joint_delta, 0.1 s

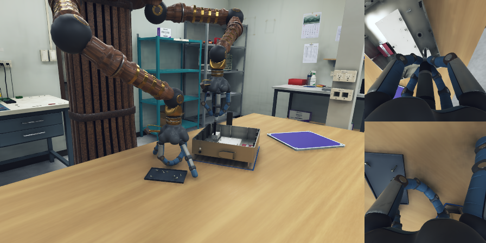R joints 26 69 -125 99 61 -62 4, 524 -40 764, 0 0 -100, 13 99 0, 0, tips 0 -7 163, 139 0 163, 0 8 162, -139 0 163. L joints 57 91 -124 125 69 -62 118, 502 271 936, 0 1 -100, -71 -71 -1, 22, tips 0 20 178, 20 -2 177, -4 -22 177, -22 3 178. Torso joints 465. Base. Camera 1220 -706 1198, -67 70 -25, 72 70 1

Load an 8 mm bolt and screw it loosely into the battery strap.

R501507502509504496503500t500501499i493500505m500498498r508500506 L500501501501501499500485t500476484i467500476m502532478r534498477 B500500500
